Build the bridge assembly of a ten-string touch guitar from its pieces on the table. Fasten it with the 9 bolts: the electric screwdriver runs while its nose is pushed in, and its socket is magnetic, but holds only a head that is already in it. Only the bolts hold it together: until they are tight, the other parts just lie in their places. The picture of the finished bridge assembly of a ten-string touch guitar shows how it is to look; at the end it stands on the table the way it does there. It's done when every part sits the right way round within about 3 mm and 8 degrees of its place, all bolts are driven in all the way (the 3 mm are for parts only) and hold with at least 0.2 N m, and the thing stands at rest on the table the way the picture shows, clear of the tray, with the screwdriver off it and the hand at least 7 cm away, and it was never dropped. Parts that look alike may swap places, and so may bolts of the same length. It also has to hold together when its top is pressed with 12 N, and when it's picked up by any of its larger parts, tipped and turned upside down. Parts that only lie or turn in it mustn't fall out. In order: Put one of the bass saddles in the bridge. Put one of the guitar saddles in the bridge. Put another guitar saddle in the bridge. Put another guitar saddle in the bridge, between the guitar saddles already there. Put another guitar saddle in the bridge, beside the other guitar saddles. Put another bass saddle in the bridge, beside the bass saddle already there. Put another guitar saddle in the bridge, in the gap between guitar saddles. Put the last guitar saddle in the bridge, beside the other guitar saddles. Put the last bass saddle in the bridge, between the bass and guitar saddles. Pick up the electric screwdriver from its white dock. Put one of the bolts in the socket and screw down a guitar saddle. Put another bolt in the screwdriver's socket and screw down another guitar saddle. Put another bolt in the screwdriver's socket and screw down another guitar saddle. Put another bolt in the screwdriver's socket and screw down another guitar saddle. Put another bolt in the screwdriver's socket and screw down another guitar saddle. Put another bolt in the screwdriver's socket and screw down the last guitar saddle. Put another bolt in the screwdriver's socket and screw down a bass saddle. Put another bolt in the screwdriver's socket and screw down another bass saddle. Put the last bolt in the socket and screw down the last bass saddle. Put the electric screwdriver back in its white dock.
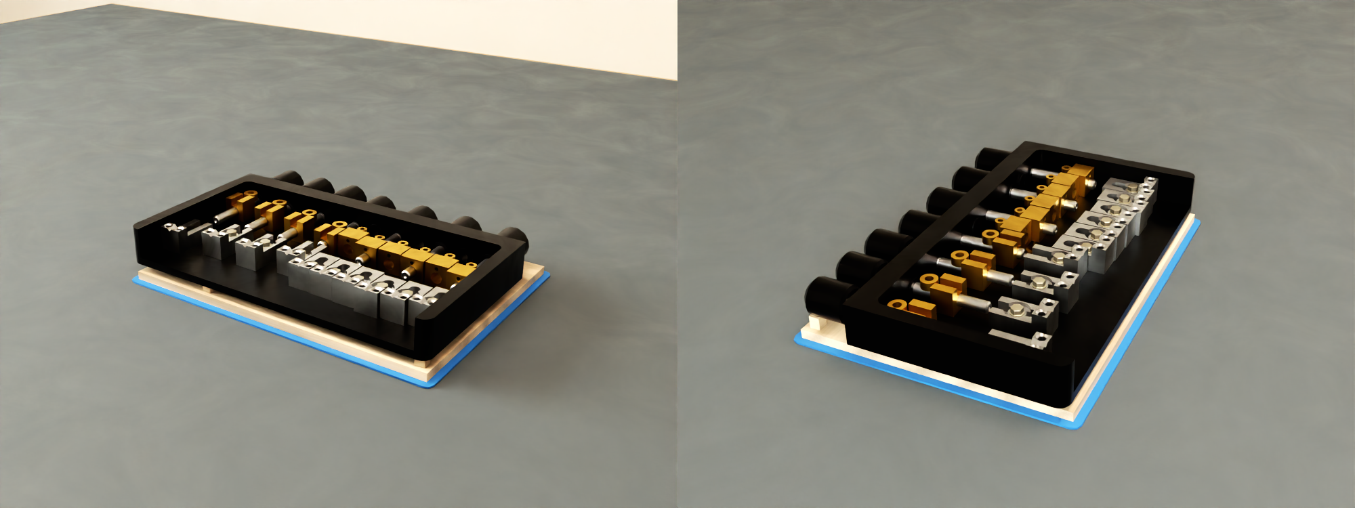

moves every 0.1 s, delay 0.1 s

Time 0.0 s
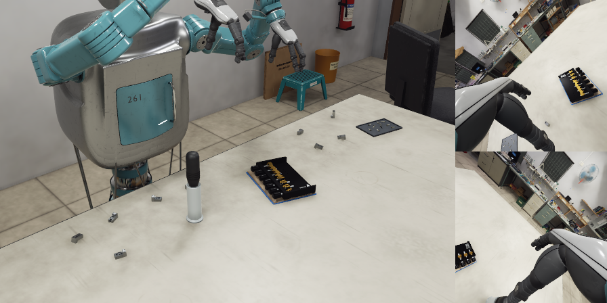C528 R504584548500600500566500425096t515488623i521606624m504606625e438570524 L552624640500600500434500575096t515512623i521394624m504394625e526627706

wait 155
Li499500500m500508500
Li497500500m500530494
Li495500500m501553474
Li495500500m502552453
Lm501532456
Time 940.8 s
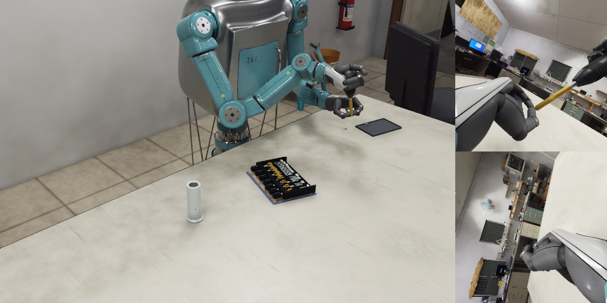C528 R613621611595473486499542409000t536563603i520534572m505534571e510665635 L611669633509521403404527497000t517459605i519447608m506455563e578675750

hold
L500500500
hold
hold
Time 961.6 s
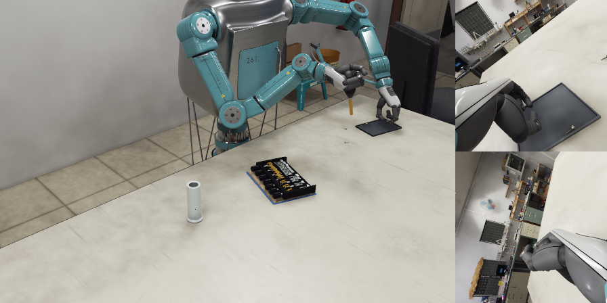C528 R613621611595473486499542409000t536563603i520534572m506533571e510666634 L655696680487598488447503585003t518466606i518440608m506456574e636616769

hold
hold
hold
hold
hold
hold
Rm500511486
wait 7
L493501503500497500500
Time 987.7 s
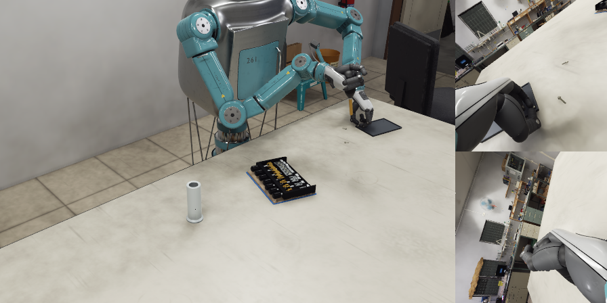C528 R613621611595473486499542409000t536563603i520534572m506534571e510666634 L632701682488598487444504583000t519462603i519442607m506457573e633622773

L500505501t499504504i500498501m500500502
L500505501i499497502
Lt499504505i500498501m500500503
Lt499504504i500501500
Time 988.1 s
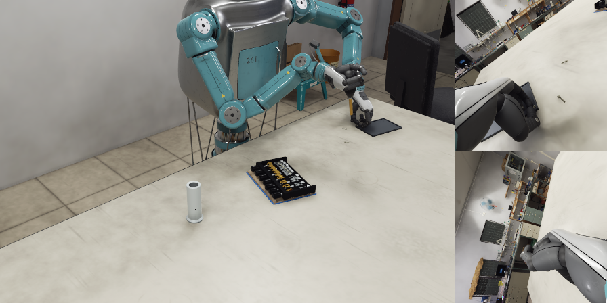C528 R613621611595472486499542409000t536563603i520534572m506534571e510665634 L632701682488599487444504583000t519459602i519443607m506457573e633622773

Lt500501502i501505498m500500498
Lm500500497
Lt500501502m500500497
Lt499502503i500502499m500500497
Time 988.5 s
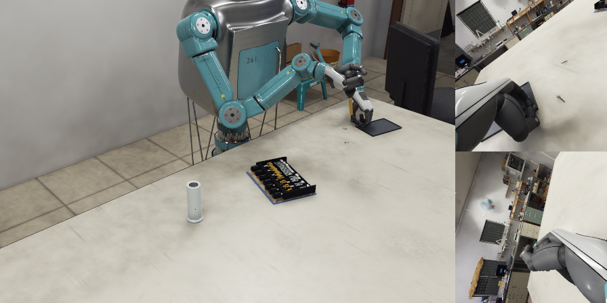C528 R613621611595473486499542409000t536563603i520534572m506534571e510666634 L632701682488599487444504583000t519459602i519444607m506457572e632622773

L500500500500500500500m500500497
hold
Lt500501502i501503499
Rm500511486 Lt500500501m500499499
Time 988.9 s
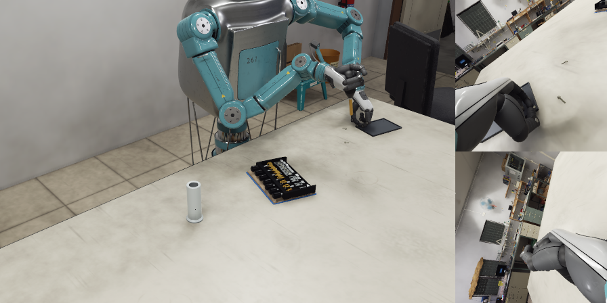C528 R613621611595473486499542409000t536563603i520534572m506534571e510666634 L632701682488598487444504583000t518460603i519445606m506457569e633622773

Lt500499501i500503499m500499498
Lt500498500i500504498
L500502501m500500498
L500505502t500497500i501505498m500500498
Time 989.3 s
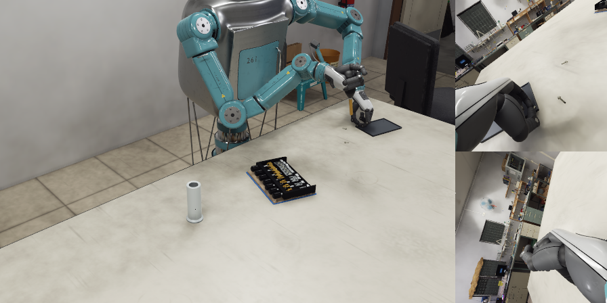C528 R613621611595473486499542409000t536563603i520534572m505534571e510666634 L632701682488598487444504583000t518460603i519445607m506456567e633622773

L501508502500500501500t500496499i501506497m500500498
L501509503m500499498
Lm500499498
L500505503t500498501
